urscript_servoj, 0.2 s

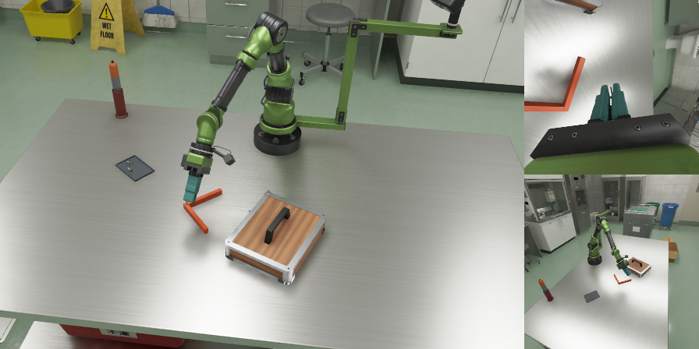R joints 6 23 -26 116 76 20 -6, 462 -209 119, 62 -17 -77, 76 -11 64, 8. Camera 1494 81 1092, -76 -7 -64, -11 99 3
servoj([0.1046, 0.4060, -0.4456, 2.0188, 1.3207, 0.3473, -0.0993])
rq_move(233)

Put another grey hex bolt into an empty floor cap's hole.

servoj([-0.0047, 0.4383, -0.4654, 1.9523, 1.0977, 0.3448, -0.0232])
rq_move(254)
